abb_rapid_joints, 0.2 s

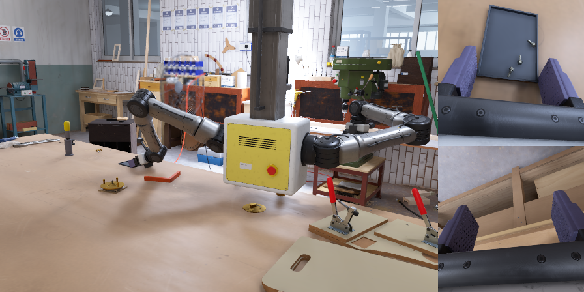R joints 108 53 -93 109 109 -98 77, 468 -263 171, -8 3 -100, -34 -94 0, 93. L joints 41 126 -98 122 5 -61 -38, 104 763 23, 11 90 -43, 99 -13 0, 78. Torso joints 123. Base. Camera -1393 -564 557, 85 48 -22, 49 -87 1
T_ROB_R: MoveAbsJ [108.1,53.3,-93.5,108.9,108.7,-98.2,76.7], vmax, fine, tool0;
T_ROB_R: g_MoveTo 92.8;
T_ROB_L: MoveAbsJ [40.8,126.4,-98.3,121.7,4.6,-61.1,-38.1], vmax, fine, tool0;
T_ROB_L: g_MoveTo 77.6;
Set_torso [123.0];
Set_base [0.0,0.0,0.0];

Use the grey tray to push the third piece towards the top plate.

T_ROB_R: MoveAbsJ [108.1,53.1,-93.5,108.8,108.7,-98.1,76.9], vmax, fine, tool0;
T_ROB_L: MoveAbsJ [40.7,125.8,-98.0,119.9,4.7,-60.2,-38.3], vmax, fine, tool0;
T_ROB_L: g_MoveTo 67.9;
Set_base [0.2,0.1,0.0];
